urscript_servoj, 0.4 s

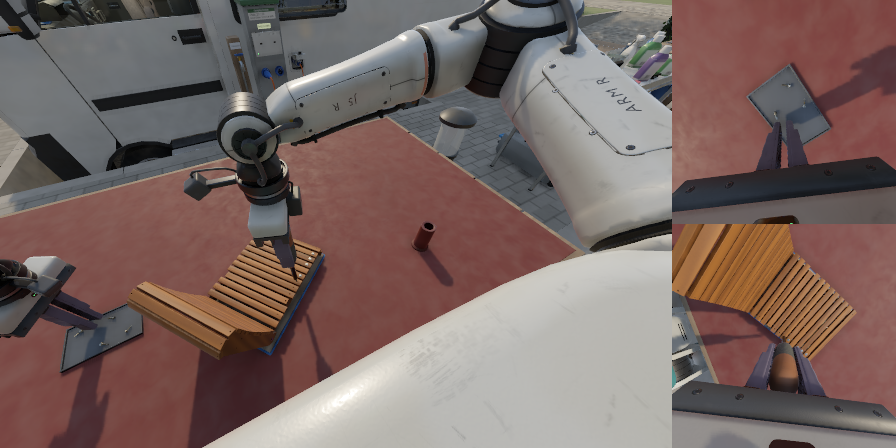R joints 107 21 -106 105 -77 77 7, 406 -49 168, 0 -1 -100, 95 -30 0, 33. L joints 69 55 -81 79 -103 80 -87, 514 394 32, 2 5 -100, -93 36 0, 10. Torso joints 349. Base. Head -25 50. Camera 140 -33 553, 58 -27 -77, -42 -91 0
servoj([1.8621, 0.3593, -1.8583, 1.8243, -1.3503, 1.3361, 0.1291]) # right
rq_move(189) # right
servoj([1.2114, 0.9609, -1.4189, 1.3794, -1.7969, 1.3935, -1.5100]) # left
rq_move(236) # left
set_torso([0.349])
set_base([0.000, 0.000, 0.0000])
set_head([-0.4376, 0.8723])

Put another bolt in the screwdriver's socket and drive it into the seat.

servoj([1.8517, 0.3601, -1.8664, 1.8286, -1.3641, 1.3246, 0.1338]) # right
rq_move(255) # right
servoj([1.2111, 0.9617, -1.4188, 1.3804, -1.7970, 1.3929, -1.5094]) # left
